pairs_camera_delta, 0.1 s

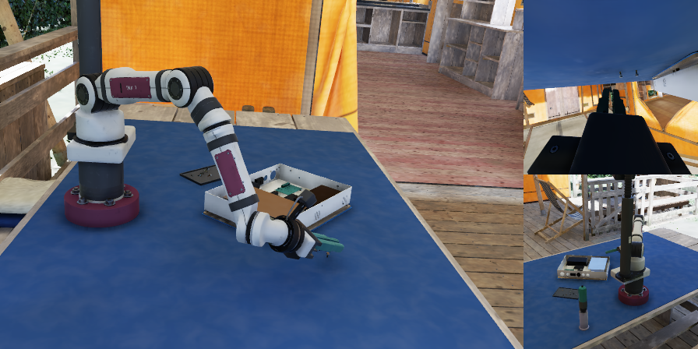R 154 148 1105, 69 22 69, -51 -52 68, 6. Camera 557, 8 -93 -35

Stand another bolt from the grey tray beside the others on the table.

position x=-2 y=+23 z=+1 rotation rx=+1.2 ry=+1.8 rz=+1.1 grip=-1
